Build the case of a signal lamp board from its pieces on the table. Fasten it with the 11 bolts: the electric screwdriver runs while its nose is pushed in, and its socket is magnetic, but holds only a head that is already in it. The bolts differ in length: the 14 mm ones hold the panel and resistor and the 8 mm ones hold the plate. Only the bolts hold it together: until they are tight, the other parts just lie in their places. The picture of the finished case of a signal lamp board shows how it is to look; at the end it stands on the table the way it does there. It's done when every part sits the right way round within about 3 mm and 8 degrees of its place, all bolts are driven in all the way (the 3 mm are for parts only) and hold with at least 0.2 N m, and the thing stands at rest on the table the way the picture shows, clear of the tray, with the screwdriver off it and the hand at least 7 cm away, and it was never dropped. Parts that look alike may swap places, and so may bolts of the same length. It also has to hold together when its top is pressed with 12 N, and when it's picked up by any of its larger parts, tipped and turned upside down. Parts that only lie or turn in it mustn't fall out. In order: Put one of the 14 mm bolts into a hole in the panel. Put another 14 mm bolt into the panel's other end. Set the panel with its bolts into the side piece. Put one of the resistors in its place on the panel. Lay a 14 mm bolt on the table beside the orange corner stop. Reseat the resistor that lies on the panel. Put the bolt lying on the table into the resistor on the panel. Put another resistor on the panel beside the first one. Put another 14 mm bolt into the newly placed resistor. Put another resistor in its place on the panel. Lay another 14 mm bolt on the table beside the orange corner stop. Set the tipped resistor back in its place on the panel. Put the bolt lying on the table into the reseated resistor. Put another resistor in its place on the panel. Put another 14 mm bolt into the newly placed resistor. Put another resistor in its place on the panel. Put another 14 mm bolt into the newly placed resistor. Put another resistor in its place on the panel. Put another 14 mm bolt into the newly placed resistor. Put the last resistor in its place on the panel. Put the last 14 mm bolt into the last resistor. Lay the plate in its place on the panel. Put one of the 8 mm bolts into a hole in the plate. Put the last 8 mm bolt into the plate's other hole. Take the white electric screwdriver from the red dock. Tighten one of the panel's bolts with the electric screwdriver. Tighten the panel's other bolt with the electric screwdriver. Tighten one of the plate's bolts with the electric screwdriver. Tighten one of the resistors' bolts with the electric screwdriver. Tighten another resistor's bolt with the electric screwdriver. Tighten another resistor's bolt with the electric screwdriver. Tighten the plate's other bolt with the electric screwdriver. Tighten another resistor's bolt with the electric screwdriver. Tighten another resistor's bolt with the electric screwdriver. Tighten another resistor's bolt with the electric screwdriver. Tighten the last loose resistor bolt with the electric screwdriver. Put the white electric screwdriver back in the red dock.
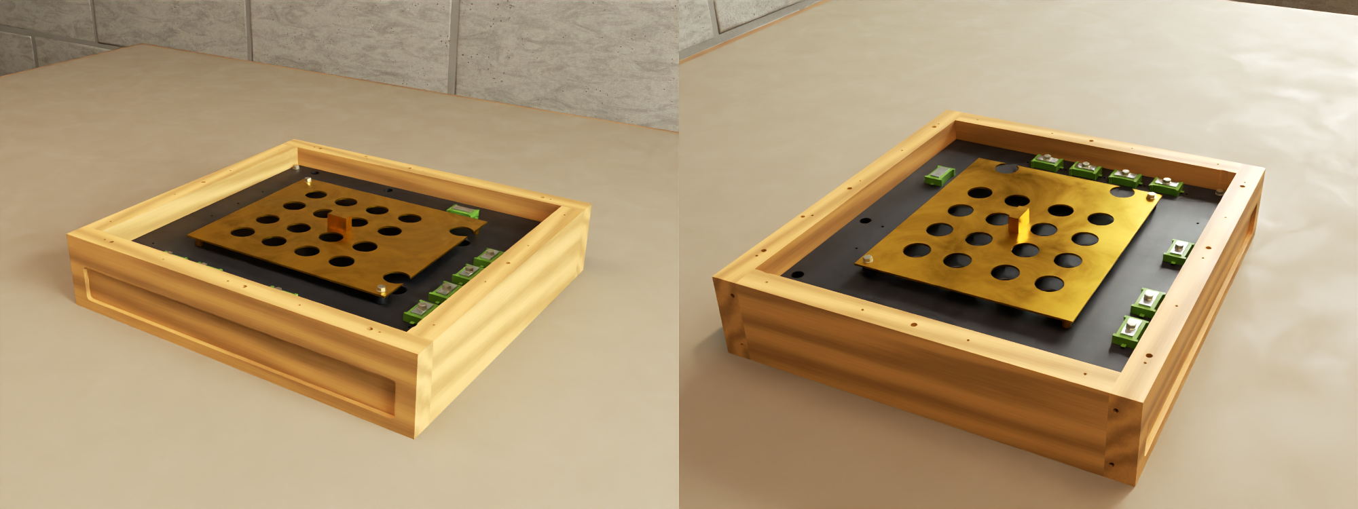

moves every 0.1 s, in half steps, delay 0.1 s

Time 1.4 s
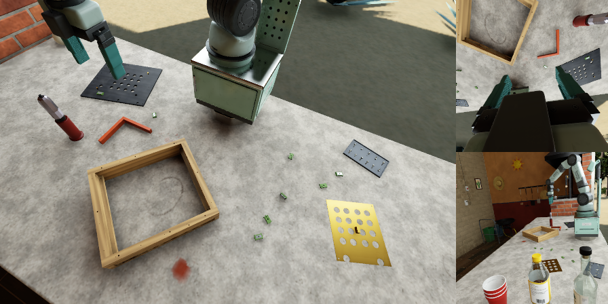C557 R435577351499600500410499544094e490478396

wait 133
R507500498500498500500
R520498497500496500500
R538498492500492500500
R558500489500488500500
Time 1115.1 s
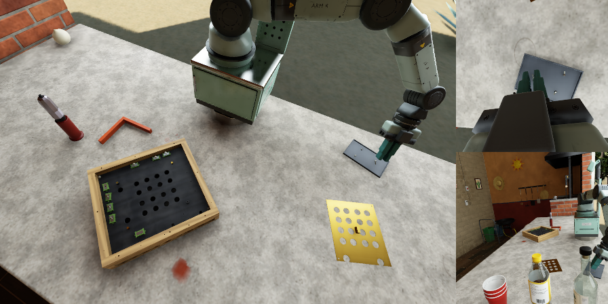C557 R651652344486588454404500528011e598550393

hold
R500500500499500501500
hold
hold
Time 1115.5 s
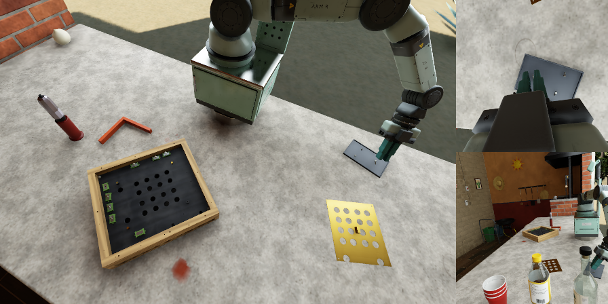C557 R651652344486587452404500528011e598551394

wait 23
Re497498492
Re494498477
Re492498468
R500500500e491500463
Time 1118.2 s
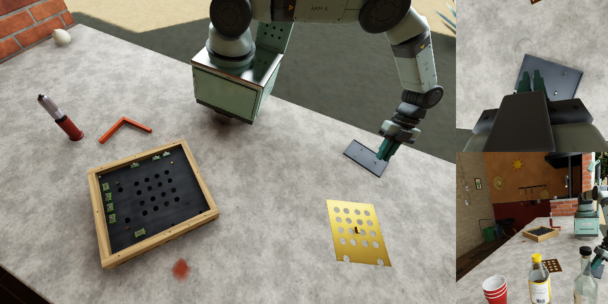C557 R651652344486587452404500528011e598551391

Re489502462
Re489504462
Re488506463
R500502500497500500500e492510473
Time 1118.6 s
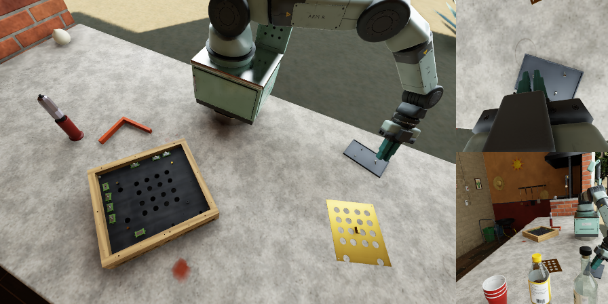C557 R651652344486587452404500528011e596551383

R500504500492500503500
R501506499486498503500
R500506500483498503500
R499506501482498505500
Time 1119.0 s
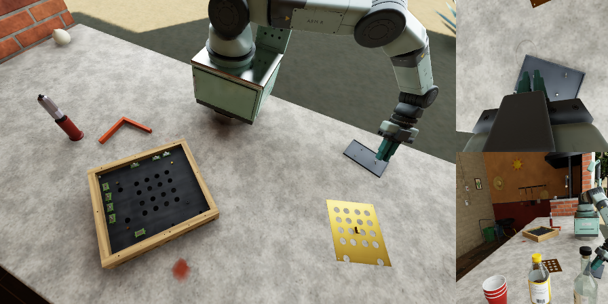C557 R651653344485583446404500527011e596554382

R500506500480498506500
R501506501482498505500
R499506501482500505500
R500506500482500505500
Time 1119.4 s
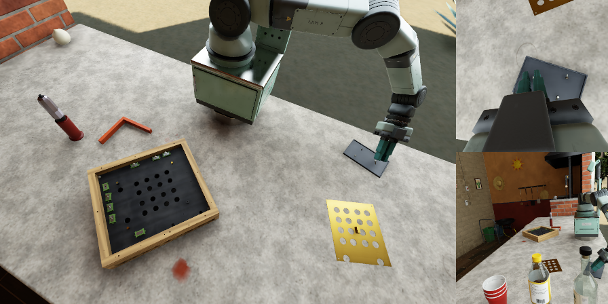C557 R651654344483574435403500526011e598559389

R501508501483498506500
R501506501485498505500
R500506503489498503500
R500504500493500502500e500516500
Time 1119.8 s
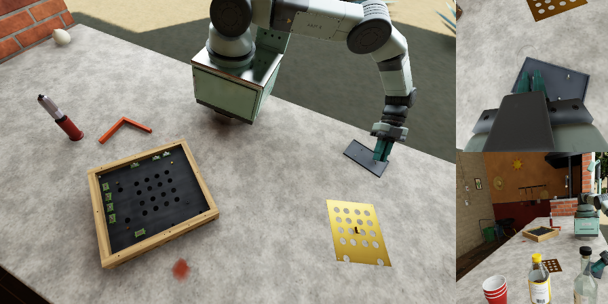C557 R652656345481564426403500525011e600566394

R500504500496500501500
R501504499
R501506501
hold
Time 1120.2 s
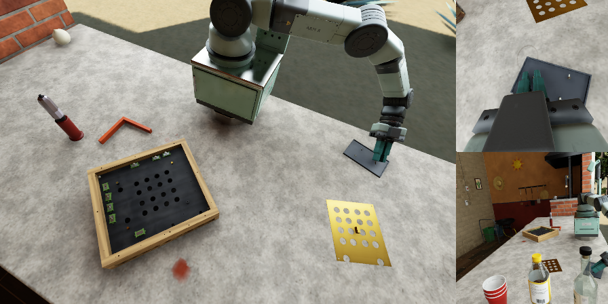C557 R652657345481562424403500525011e600569395

R499504501
R500504500
R500506500
R500504500e498506493
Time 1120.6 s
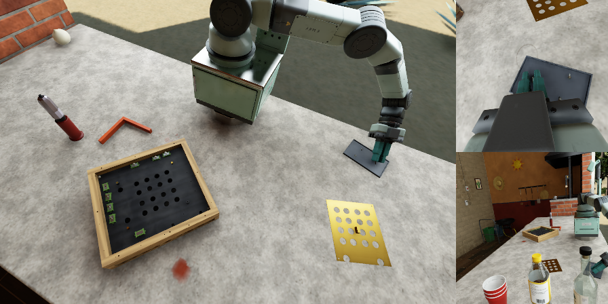C557 R652658345481562424403500525011e600569395

R500504500
R500500500
hold
hold
hold
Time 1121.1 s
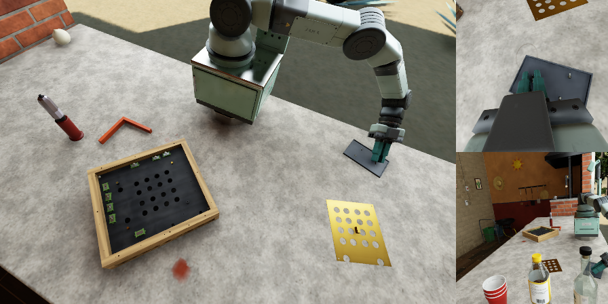C557 R652658345481562424403500525011e600570394

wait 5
R500500500499500501489
hold
hold
hold
hold
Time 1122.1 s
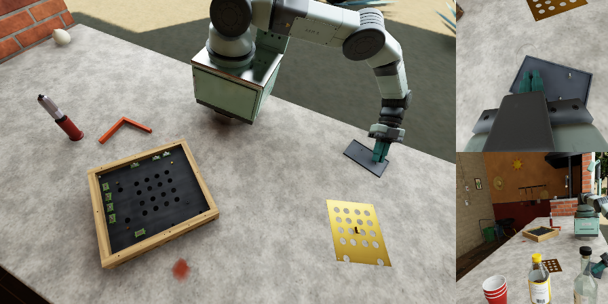C557 R652658345480562424403500525006e600571394

hold
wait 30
R500498500
R499486499
R494470497
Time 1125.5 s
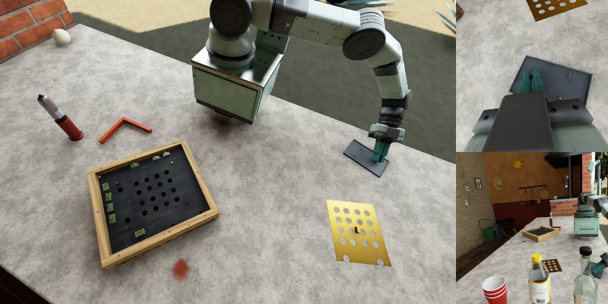C557 R651658345480562424403499525006e600570394

R480456489504498507500
R459448480510496515500
R437452470516494521500
R419460463519494527500
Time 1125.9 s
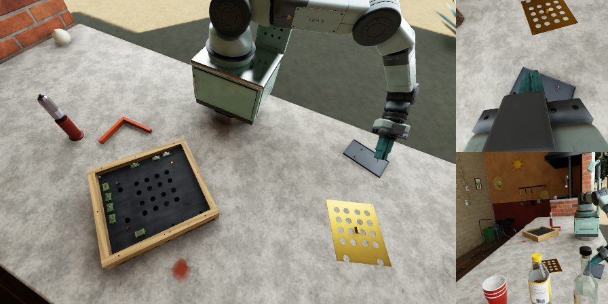C557 R645648342478564426403491522006e599558391

R409470459522492529500
R402476458525490529500
R399482461526490528500
R399484464526490528500
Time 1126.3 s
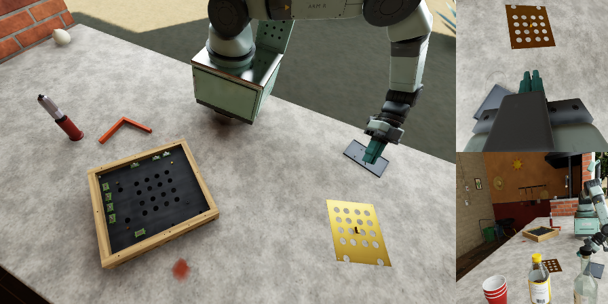C557 R625641333469570436406468511006e591540379

R402486466526488525500
R399488464527486521500
R400490468527486521500
R399490469526486519500
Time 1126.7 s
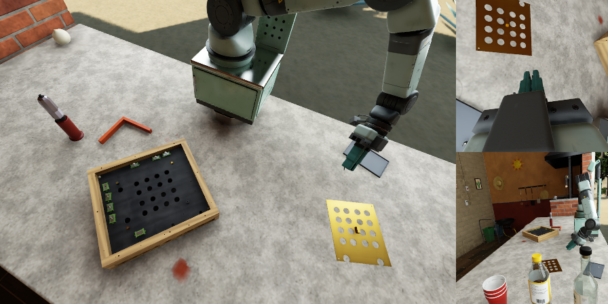C557 R603639325462575446413451494006e581529368

R400492471526486517500
R399492472527486515500
R395492474529486514500
R396494475527484512500
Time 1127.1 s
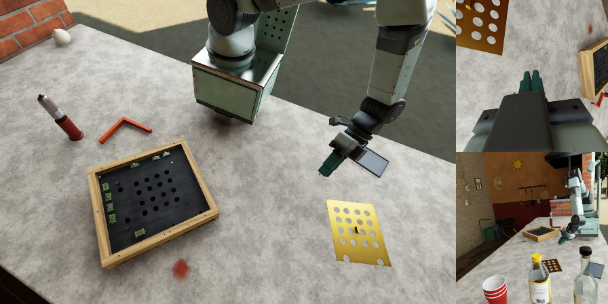C557 R580637319458580458421444473006e568520358

R399496478527484509500
R396496478526482508500
R396496478524482507500
R398496479526482505500
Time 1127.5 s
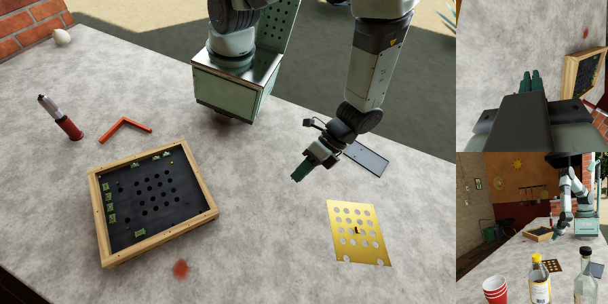C557 R557636314457585468430447452006e552514351

R395496482526482505500
R398498485524480504500
R397498486523480502500
R395498488523480500500
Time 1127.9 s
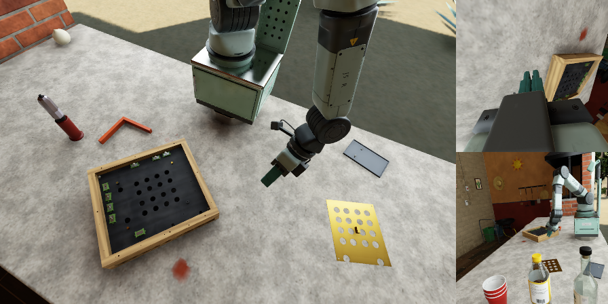C557 R534635310458588478441455433006e536509346

R397498489521480498500e411488489
R398500490521478498500
R397500492520478497500
R395500493518478495500
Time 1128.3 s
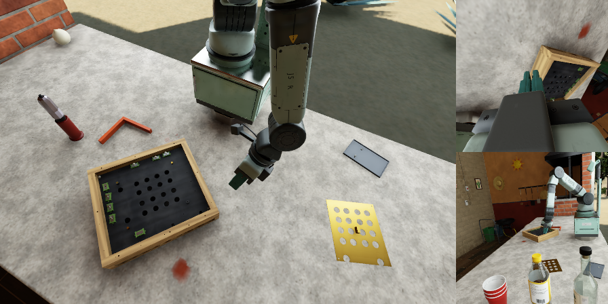C557 R511635308462592487452468418006e517507343

R399500495518476495500
R398500496517476494500
R398502499514476494500
R398502499514476494500
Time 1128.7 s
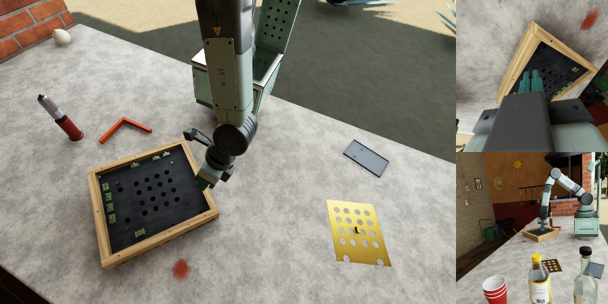C557 R488635307468595493466482408006e498506344

R398502499514474494500
R397504500513474493500
R397506503511474491500
R398504505508474491500
